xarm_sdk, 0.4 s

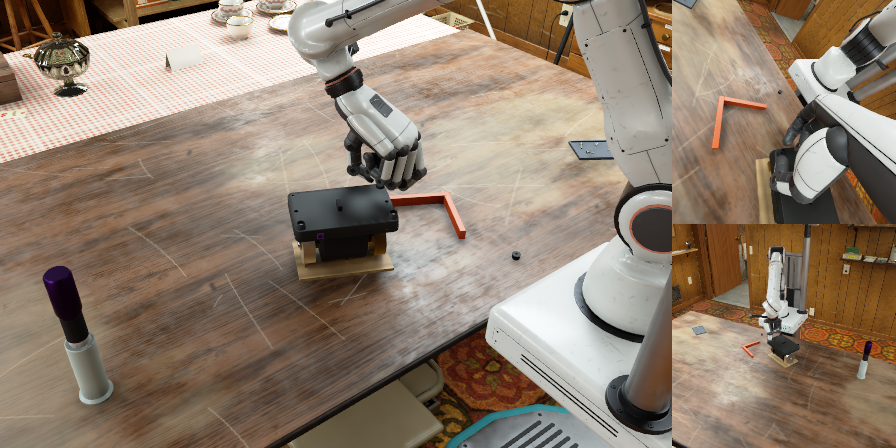R 487 155 117, 6 7 -100, -86 -50 -9, 9, tips 24 45 155, 25 89 157, 9 61 105, -14 57 93, -31 56 85. Camera -271 785 766, 66 -46 -60, -58 -82 0
arm.set_servo_cartesian([487.4, 154.9, 117.3, -174.9, 1.4, -59.6])
arm.set_gripper_position(54)
arm.move_thumb(24.1, 45.0, 154.5)
arm.move_index(24.9, 88.7, 157.1)
arm.move_middle(8.8, 61.2, 104.7)
arm.move_ring(-13.8, 57.3, 93.5)
arm.move_little(-30.6, 55.6, 84.6)

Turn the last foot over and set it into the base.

arm.set_servo_cartesian([482.6, 135.9, 126.2, -174.8, 6.9, -60.0])
arm.set_gripper_position(70)
arm.move_thumb(24.1, 43.5, 154.5)
arm.move_index(23.9, 89.7, 156.1)
arm.move_middle(8.8, 61.5, 104.3)
arm.move_ring(-13.8, 57.4, 92.9)
arm.move_little(-30.2, 55.9, 84.1)
